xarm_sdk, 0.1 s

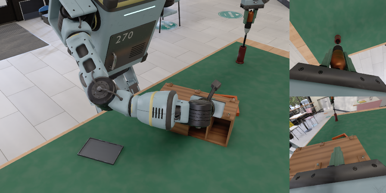R 545 -6 174, -32 86 -39, 94 35 1, 0. L 310 659 250, 1 0 -100, -57 -82 -1, 33. Base. Camera 945 -726 752, -59 56 -58, 69 72 -1
right.set_servo_cartesian([544.6, -6.4, 173.9, 179.1, -66.9, 111.1])
right.set_gripper_position(0)
left.set_servo_cartesian([310.3, 658.7, 250.4, -179.7, -0.3, -35.0])
left.set_gripper_position(257)
base.move(0.0, 0.0, 0.0)

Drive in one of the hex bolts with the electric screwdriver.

right.set_servo_cartesian([542.5, -7.1, 165.0, 180.0, -67.7, 110.5])
right.set_gripper_position(2)
left.set_servo_cartesian([311.5, 638.2, 277.4, -179.9, 0.0, -35.0])
left.set_gripper_position(179)
base.move(-0.1, 0.1, 0.0)
